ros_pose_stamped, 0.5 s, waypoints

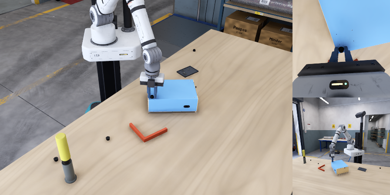R 546 245 107, 1 0 -100, 23 97 0, 19. Base. Camera 1716 123 978, -80 6 -60, 8 100 0
pose: {position: {x: 0.5456, y: 0.2452, z: 0.1066}, orientation: {x: 0.116, y: 0.993, z: 0.002, w: 0.003}}
gripper: {position: 0.0189}
base: {forward: 0.0000, left: 0.0000, turn_left: 0.000}

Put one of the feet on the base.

pose: {position: {x: 0.5448, y: 0.2458, z: 0.1151}, orientation: {x: 0.121, y: 0.993, z: 0.002, w: 0.005}}
gripper: {position: 0.0265}
